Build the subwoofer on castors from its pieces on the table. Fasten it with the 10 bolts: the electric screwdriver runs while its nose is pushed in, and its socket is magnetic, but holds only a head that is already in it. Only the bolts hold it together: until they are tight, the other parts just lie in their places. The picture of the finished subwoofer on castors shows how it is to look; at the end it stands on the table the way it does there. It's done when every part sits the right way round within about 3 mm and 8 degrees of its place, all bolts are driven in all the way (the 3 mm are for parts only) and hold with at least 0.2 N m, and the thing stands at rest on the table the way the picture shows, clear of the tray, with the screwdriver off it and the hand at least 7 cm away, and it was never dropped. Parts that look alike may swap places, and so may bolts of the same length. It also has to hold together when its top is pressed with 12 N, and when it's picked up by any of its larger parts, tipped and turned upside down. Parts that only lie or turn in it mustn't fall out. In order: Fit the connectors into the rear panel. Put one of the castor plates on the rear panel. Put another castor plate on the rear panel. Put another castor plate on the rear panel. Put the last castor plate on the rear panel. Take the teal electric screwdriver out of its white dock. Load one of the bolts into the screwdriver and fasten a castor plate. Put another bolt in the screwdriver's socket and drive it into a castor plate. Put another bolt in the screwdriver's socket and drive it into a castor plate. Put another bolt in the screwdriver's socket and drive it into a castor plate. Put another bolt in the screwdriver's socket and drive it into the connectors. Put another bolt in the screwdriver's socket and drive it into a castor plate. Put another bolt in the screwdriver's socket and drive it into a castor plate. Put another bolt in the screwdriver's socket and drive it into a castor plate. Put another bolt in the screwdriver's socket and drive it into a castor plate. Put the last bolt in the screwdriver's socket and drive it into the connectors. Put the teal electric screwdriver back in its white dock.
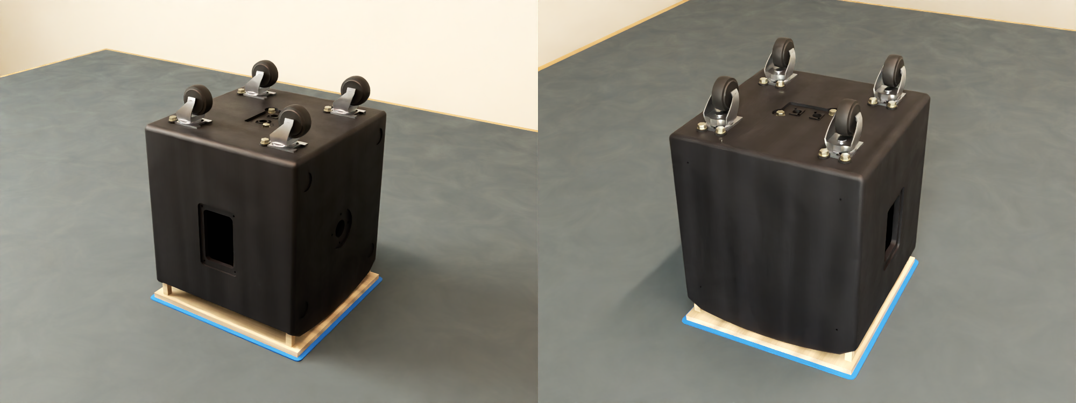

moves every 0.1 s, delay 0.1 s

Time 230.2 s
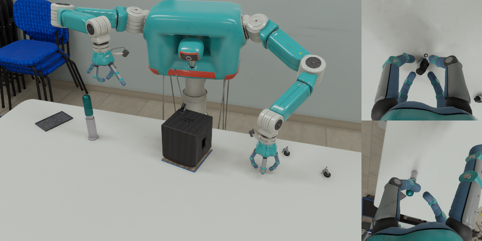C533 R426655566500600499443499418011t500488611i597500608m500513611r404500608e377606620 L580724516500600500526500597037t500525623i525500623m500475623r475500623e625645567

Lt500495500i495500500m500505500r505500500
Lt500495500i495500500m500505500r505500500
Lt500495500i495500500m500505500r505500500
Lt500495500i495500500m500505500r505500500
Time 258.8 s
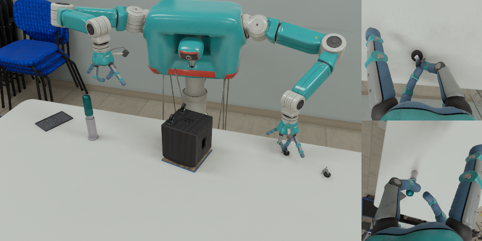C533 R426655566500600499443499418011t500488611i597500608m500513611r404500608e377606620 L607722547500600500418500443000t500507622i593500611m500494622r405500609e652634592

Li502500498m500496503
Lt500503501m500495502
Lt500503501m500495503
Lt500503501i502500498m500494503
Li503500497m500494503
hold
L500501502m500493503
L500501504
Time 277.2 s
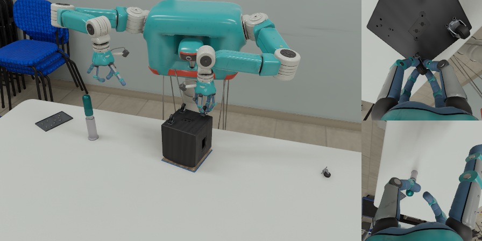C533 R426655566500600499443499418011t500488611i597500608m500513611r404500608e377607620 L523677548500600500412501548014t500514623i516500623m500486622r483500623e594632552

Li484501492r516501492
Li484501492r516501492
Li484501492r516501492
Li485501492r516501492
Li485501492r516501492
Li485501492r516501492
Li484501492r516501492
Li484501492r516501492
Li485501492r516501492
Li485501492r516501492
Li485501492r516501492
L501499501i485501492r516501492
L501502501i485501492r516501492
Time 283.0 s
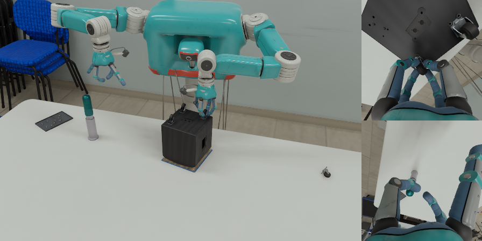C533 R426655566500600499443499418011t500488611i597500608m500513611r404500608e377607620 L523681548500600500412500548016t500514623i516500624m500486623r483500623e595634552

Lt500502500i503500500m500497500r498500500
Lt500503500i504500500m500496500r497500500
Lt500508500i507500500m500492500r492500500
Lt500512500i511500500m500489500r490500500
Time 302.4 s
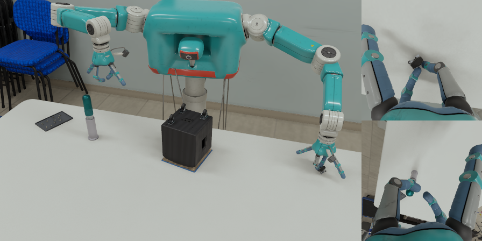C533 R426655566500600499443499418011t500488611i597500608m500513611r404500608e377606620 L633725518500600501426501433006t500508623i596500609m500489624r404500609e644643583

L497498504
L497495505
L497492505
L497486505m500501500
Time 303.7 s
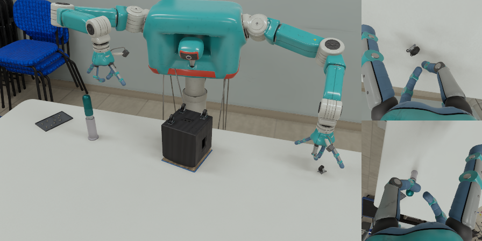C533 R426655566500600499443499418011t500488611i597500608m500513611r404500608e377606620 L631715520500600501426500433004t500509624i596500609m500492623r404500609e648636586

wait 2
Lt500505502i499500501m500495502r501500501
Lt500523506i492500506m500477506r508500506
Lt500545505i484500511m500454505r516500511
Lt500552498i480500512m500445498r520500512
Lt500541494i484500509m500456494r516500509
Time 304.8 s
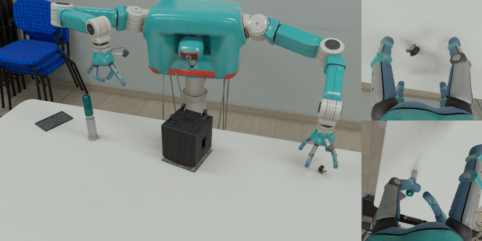C533 R426655566500600499443499418011t500488611i597500608m500513611r404500608e377606620 L631715520500600501426500433126t500573624i573500623m500428624r427500623e648636586

hold
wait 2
L500498500499499500500t500495500i495500500m500504499r505500500
L500498500500495500500t500487500i488500500m500512499r513500500
L500498499500488500500i488500500r512500500
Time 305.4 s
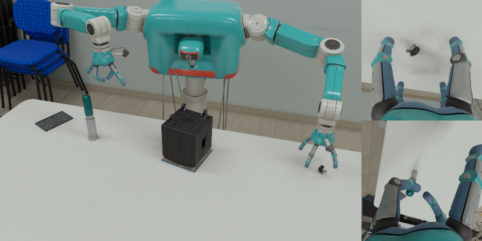C533 R426655566500600499443499418011t500488611i597500608m500513611r404500608e377606620 L631715520500600500427500432126t500570624i570500624m500431624r430500623e648636586

L501498498500479500500t500491500i489500500m500511500r511500500
L502498497500470499500t500494500i489500500m500512500r512500500
L502498496500465499500t500495500i489500500m500512500r512500500
L502498496500463500500t500495500i489500500m500512500r512500500
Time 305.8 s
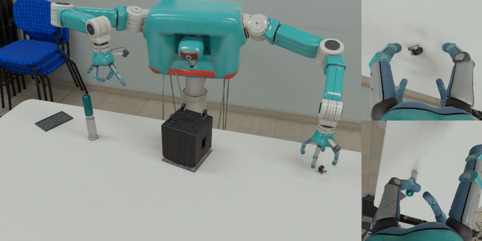C533 R426655566500600499443499418011t500488611i597500608m500513611r404500608e377606620 L631715519501600501455501411098t500557624i555500624m500446623r446500623e647637585

L502498496500462500500t500494500i489500500m500512500r512500500
L502498496500462500500t500492500i489500500m500512500r512500500
L503499496500462500500t500491500i488500500m500512500r512500500
L503499497500462500500t500491500i488500500m500512500r512500500
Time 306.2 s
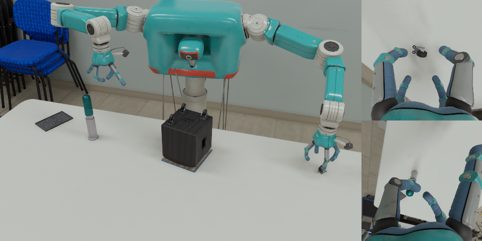C533 R426655566500600499443499418011t500488611i597500608m500513611r404500608e377606620 L632714517500600501511501401076t500549624i542500624m500460623r460500623e646638584

L502498497500463499500t500492500i489500500m500505500r505500500
L502498497500466499500t500489500i494500500m500505500r505500500
L502498498500475500500t500488500i496500500m500504500r504500500
L501498498499484500500t500496498i493500498m500507498r507500498
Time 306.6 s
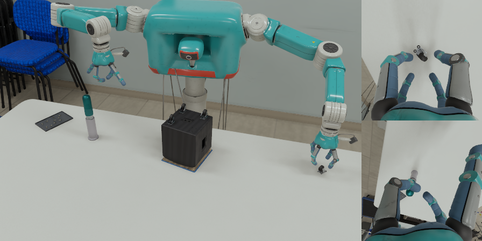C533 R426655566500600499443499418011t500488611i597500608m500513611r404500608e377606620 L633715515500600501559501419055t500537624i531500624m500468623r469500623e645638583

L501498499499492500500t500485495i477500491m500523491r523500491
Lt500476489i465500481m500535481r535500481
L500498501t500476489i469500481m500531481r531500481
Lt500508504i518500507m500482507r482500507
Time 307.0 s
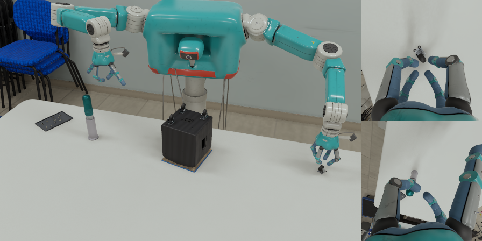C533 R426655566500600499443499418011t500488611i597500608m500513611r404500608e377606620 L634715515500600500567500426010t500516616i506500613m500493613r494500613e645638583

hold
Li522500509m500480509r478500509
hold
hold
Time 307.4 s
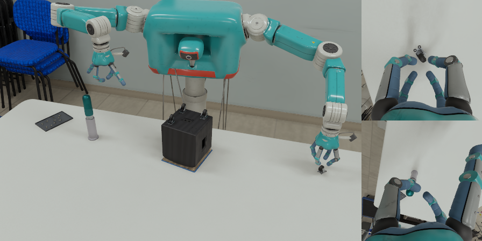C533 R426655566500600499443499418011t500488611i597500608m500513611r404500608e377606620 L634715515500600500567500426041t500528623i526500623m500473623r474500622e645638583

hold
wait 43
L501501501500501500500
L501504501500503500500
L502509500500505500500
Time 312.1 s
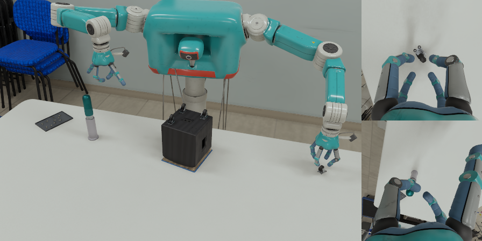C533 R426655566500600499443499418011t500488611i597500608m500513611r404500608e377606620 L634715515500600500566500425044t500529623i528500623m500472623r471500623e644639583

L503512500500507500500
L503514500500506500500
L502514500500504500500
L501510500
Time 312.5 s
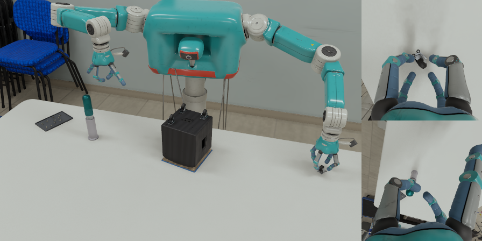C533 R426655566500600499443499418011t500488611i597500608m500513611r404500608e377606620 L635721515500600501560500420044t500529623i528500623m500472623r471500623e643643582

L500505500
L500501500
hold
hold
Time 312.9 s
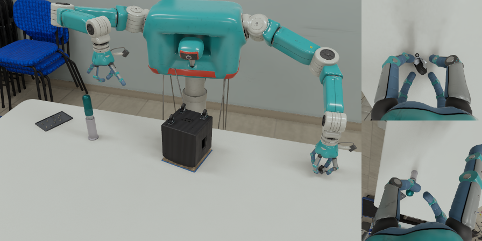C533 R426655566500600499443499418011t500488611i597500608m500513611r404500608e377606620 L635724514500600501559501419044t500529623i528500623m500472623r471500623e642644581

Lt500496500i495500500m500506500r504500500
L500498501
Lt500496500i495500500m500506500r505500500
Lt500496500i495500500m500506500r505500500
Lt500496500i495500500m500506500r504500500
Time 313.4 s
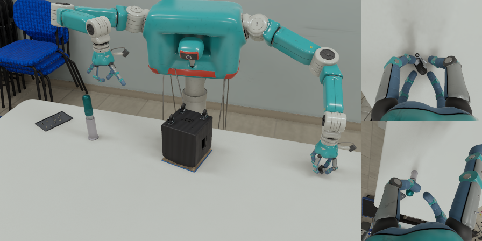C533 R426655566500600499443499418011t500488611i597500608m500513611r404500608e377606620 L635724515500600501559500419034t500524623i524500623m500477624r476500623e642644582

Lt500496500i495500500m500506499r505500500
Lt500496500i495500500m500506499r505500500
Lt500496500i495500500m500506500r505500500
Lt500496500i494500500m500505500r505500500
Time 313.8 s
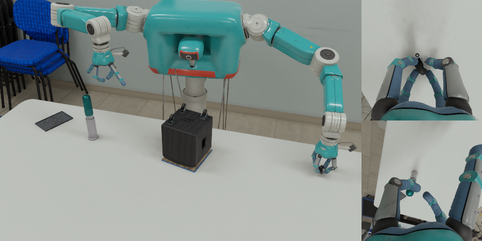C533 R426655566500600499443499418011t500488611i597500608m500513611r404500608e377606620 L635724515500600501559500419022t500519623i518500623m500484623r481500623e642644582

Lt500496501i496500500m500501500r501500500
Lt500496500i499500499m500500499
Lt500495500r500500499
Lt500498499i494500498m500505498r505500498
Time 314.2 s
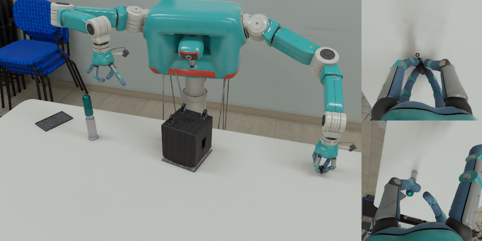C533 R426655566500600499443499418011t500488611i597500608m500513611r404500608e377606620 L635724515500600501559500419017t500515624i517500624m500484623r481500624e642644582

Lt500495497i488500495m500511495r511500495
Lt500491495i483500492m500517492r516500493
L500497501t500490494i482500491r517500492
L500494501m500516492
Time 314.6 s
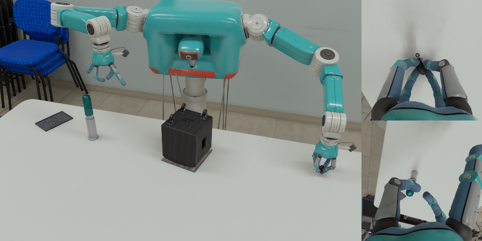C533 R426655566500600499443499418011t500488611i597500608m500513611r404500608e377606620 L635724515500600501559500419014t500514623i515500624m500486623r483500623e642644582

L500492500t500491495
L500490500
L500489501
L500490501
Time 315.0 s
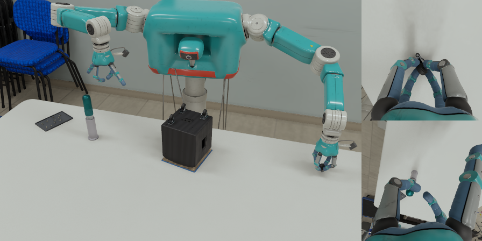C533 R426655566500600499443499418011t500488611i597500608m500513611r404500608e377606620 L635721515500600501559500419014t500514622i515500624m500486623r483500623e643642582

L500493501
hold
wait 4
Lr516499493
Li483499492r516499493
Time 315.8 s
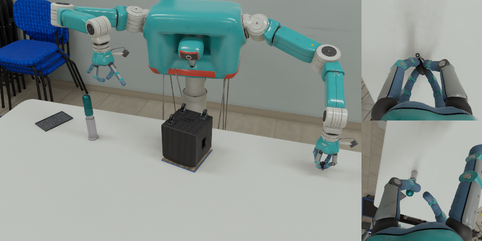C533 R426655566500600499443499418011t500488611i597500608m500513611r404500608e377606620 L635719515500600501559500419014t500514622i515500624m500486623r483500623e643641582

Li483499492
Li483499491r516499492
Li483499491r516499492
Li483499491r516499492
Li483499491r516499492
Li483499491r516499492
Li483499491r516499492
Li483499491r516499492
Li483499491r516499492
Li483499491r516499492
Li483499491r516499492
L498497501500501500500i483499491r516499492
L493493502500505500500i483499491r516499492
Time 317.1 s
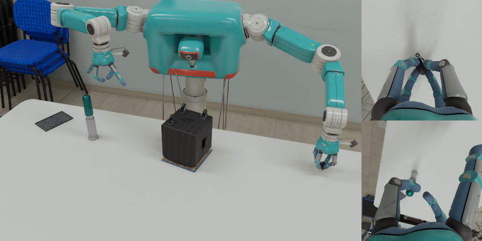C533 R426655566500600499443499418011t500488611i597500608m500513611r404500608e377606620 L635719515500600501559500419014t500514622i515500624m500486623r483500623e643641582

L486487502500510500500t500492496i483499491r516499492
L474479502500518500500i483499491r516499492
L464473503500525500500i483499491r516499492
L459469506500528500500i483498491r516498492
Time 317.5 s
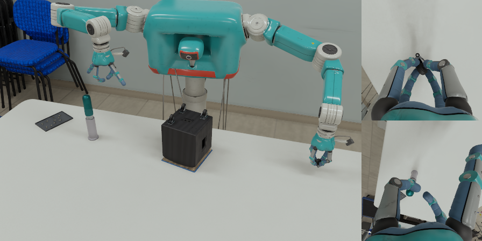C533 R426655566500600499443499418011t500488611i597500608m500513611r404500608e377606620 L626713515500600501541500409014t500514622i515500624m500486623r483500623e644637582

L458468508500529500500i483498491r516498492
L457468508500530500500i483498491r516498492
L457467507500530500500i483498491r516498492
L457466507501530501500i483498491r516498492
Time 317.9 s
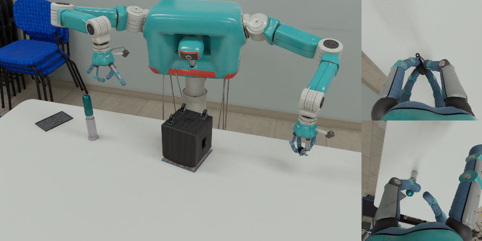C533 R426655566500600499443499418011t500488611i597500608m500513611r404500608e377606620 L608700518501600500498500400014t500514622i515500624m500486623r483500623e643633579

L457466508501529501500i483498491r516498492
L457466507500529500500i483498491r516498492
L458467505500530500500i483498491r516498491
L457469504500530500500i483498491r517498491
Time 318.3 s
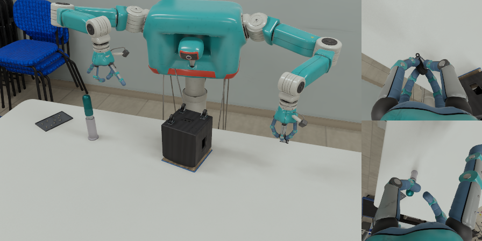C533 R426655566500600499443499418011t500488611i597500608m500513611r404500608e377606620 L589686520501600500454500411014t500514622i515500624m500486623r483500623e637629572

L456471504500530500500i483498491r516498492
L454477506500529501500i483498491r516498492
L452484507500529501500i483498491r516498492
L451491508500530500500i483498491r516498492
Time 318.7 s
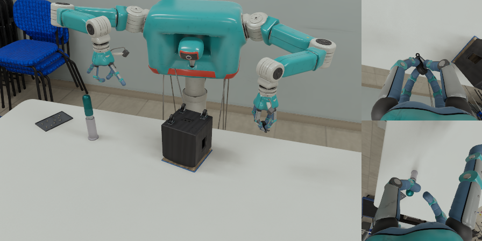C533 R426655566500600499443499418011t500488611i597500608m500513611r404500608e377606620 L567675522500600500417500444014t500514622i515500624m500487623r483500623e626628564

L450496507500530500500i483498491r516498492
L449499506500529500500i482498491r516498492
L448499506500529500500i482498490r516498491
L448499506500530500500i483498491r516498492
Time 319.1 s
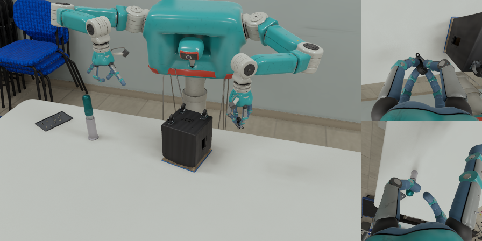C533 R426655566500600499443499418011t500488611i597500608m500513611r404500608e377606620 L544675524501600500401501486014t500514622i515500624m500487623r483500623e609629555

L449498507500530501500i483498491r516498492
L449498506500529501500i483498491r516498492
L450498505500528500500i483498490r516498491
L456501505499525500500i483498490r516498491
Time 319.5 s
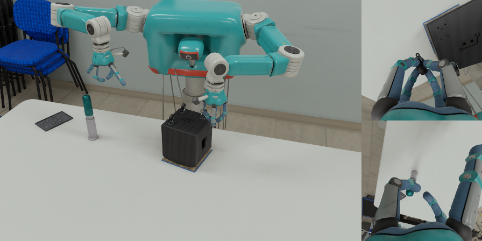C533 R426655566500600499442499418011t500488611i597500608m500513611r404500608e377606620 L525675526500600500403500525014t500514622i515500624m500487623r483500623e589629551

L465503505499519501500i483498491r516498492
L480504504500511501500i483498491r516498492
L492502502500505500500i483498491r516498492
L499501501i483498491r516498492
